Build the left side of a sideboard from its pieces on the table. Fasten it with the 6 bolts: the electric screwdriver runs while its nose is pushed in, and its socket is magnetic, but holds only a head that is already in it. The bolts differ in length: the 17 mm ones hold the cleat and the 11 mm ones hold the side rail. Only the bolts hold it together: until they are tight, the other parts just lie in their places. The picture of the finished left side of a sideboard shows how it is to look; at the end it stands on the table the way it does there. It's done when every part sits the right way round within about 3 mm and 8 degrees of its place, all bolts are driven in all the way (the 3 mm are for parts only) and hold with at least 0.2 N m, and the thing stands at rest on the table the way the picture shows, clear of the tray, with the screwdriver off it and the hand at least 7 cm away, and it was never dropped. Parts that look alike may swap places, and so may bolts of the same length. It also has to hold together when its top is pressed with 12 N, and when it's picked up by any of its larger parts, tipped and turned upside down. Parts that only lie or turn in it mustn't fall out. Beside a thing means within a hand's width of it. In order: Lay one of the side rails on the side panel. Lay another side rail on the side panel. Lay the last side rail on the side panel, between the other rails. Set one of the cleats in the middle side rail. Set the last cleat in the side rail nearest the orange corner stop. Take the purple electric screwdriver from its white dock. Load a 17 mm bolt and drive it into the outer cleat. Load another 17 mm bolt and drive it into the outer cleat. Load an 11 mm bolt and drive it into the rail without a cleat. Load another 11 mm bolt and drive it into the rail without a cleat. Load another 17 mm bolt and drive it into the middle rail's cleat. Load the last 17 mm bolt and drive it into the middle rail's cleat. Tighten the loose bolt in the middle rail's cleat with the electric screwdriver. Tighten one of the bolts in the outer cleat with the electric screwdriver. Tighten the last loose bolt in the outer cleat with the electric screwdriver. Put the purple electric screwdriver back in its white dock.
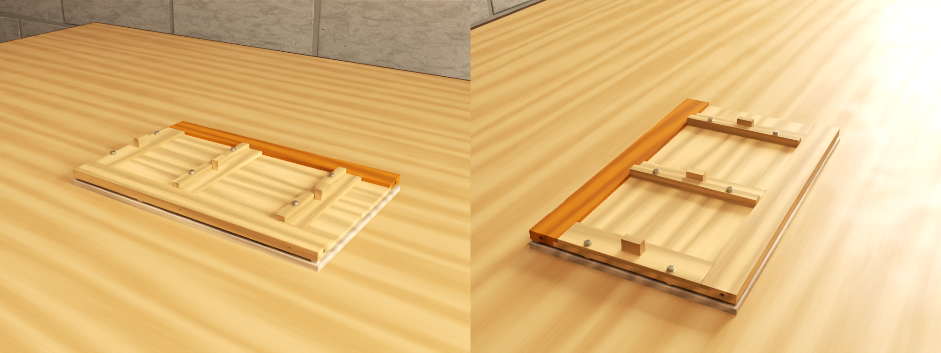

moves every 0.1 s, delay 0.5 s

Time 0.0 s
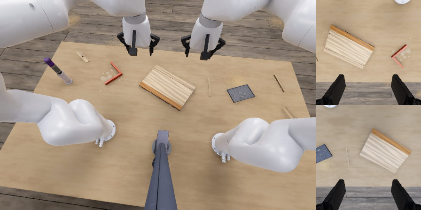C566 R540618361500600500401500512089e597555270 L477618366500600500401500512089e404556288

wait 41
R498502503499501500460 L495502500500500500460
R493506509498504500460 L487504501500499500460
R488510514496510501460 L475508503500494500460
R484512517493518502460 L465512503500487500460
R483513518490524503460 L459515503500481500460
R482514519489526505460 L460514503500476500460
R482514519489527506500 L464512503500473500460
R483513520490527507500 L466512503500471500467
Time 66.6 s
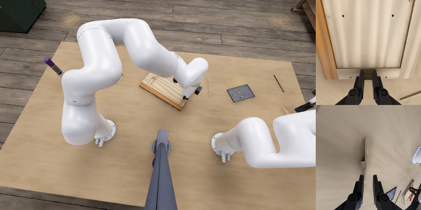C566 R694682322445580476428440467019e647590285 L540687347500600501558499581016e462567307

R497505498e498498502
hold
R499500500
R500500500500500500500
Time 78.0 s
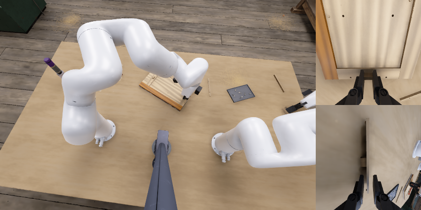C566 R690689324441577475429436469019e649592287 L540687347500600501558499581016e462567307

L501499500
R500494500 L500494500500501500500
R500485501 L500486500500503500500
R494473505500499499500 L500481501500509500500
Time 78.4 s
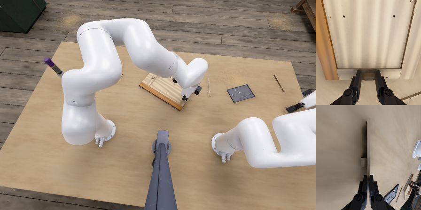C566 R690689324441577475429436469004e649592287 L540687347500600501558500581030e462567307

R484466510501497499500 L500482503500516500500
R472468517502493496500 L499484504499523500500
R464476520503488493500 L498485505499528500500
R460485522505484491500e463461500 L498486507500530500500
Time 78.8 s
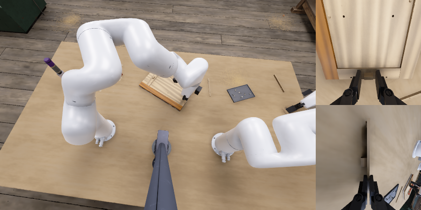C566 R689688324441577475430436469004e648591287 L540685347500600501559499581030e460566307

R460490520507482490500 L497488507500531500500
R462492520509481489500 L497488507500530500500
R463494520509480490500 L496489510500529500500
R462493523511479490500 L497490510500530500500
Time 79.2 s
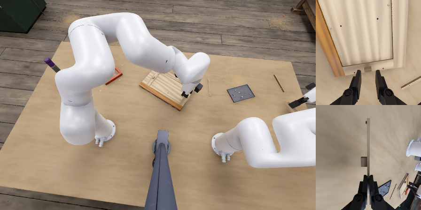C566 R682675329446580473429440463004e639579285 L539678348500600500577500563030e456564308

R462494523511480491500e448476502 L496490511500530501500
R464494522512481492500 L497490510500530500500
R462494523512481493500 L496490511500530500500
R462493522512481494500 L495491511500530500500
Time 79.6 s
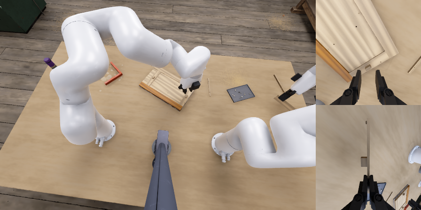C566 R666671338466589470434454440004e623565285 L538673351501600500597499525030e453563309

R461494522513480495500 L495492511500530500500
R462494522514480495500e434498501 L496493512500530500500
R462493522514481496500 L496493511500530500500
R461491521514480497500 L496492511500530500500
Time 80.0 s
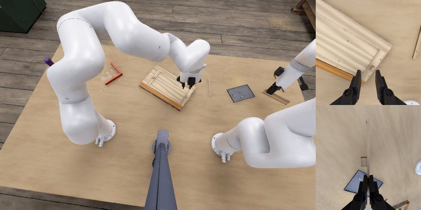C566 R648669348487597478453475415004e601556286 L537668356501600500597500476030e451562311

R461491520514480499500 L495492511500529500500
R459491519515480500500e470506476 L496492512500530500500
R459490517515481501500 L496493512500530501500
R456492515514480502500 L496493511500530501500
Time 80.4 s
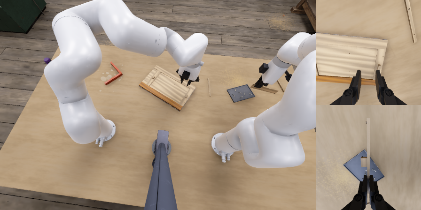C566 R634667356498600492475492403004e575555286 L535666360501600500581500442030e450562312

R456493513514480503500e492504472 L495493512500530500500
R454494511514479505500 L494494513499530500500
R456493510513480506500 L495494512499529500500
R455493509513480506500e506501478 L495494512500530499500
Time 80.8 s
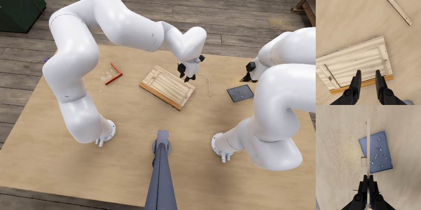C566 R615663365499599514507514401004e560558278 L533662366500600500544500410030e448561314

R455492507513480507500 L495493512500530498500
R454492506512480508500 L496492512499527495500
R452491508511480509500e503501492 L495492513497523492500
R452491508511479509500e501500498 L494489518495516486500
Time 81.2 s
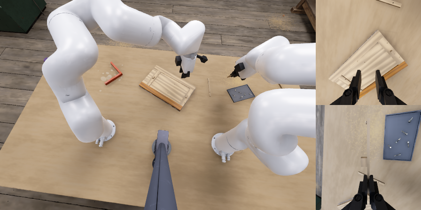C566 R597660369488594531533533412004e558559267 L531659371500600500503500400030e447562316

R453491508511479510500 L493487522492508481500
R454492507510480511500 L491483529490502477500
R453493507508480512500e511493515 L490481532488500474500
R452495508507481511500 L490482533487500474500
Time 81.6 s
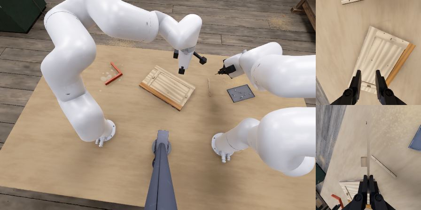C566 R578657372469586540552551431004e560560260 L530656376506600498465500406030e444561317

R451497509506483511500 L491483534488500475500
R456501508505487509500 L497491524491500482500e500508518
R463505508503492506500 L502498516495499489500
R472508507501496503500 L508504504
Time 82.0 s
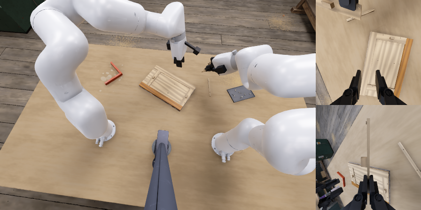C566 R562654375449576541560565453004e563558263 L527651384530594486458500409030e438560319

R482509507 L505507501
R490508506 L503504499
R492506504
R495504502
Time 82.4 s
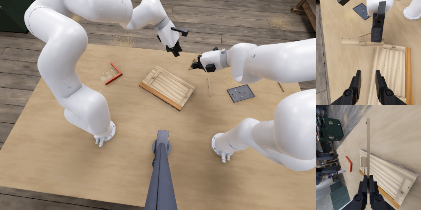C566 R543654378432565533559576472004e569555273 L524645396556579474458500409030e438562326

hold
hold
hold
hold
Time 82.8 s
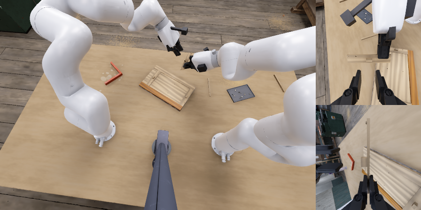C566 R536658381430564532558577473004e573555279 L526647396558577473458500409030e438563327

hold
hold
hold
hold
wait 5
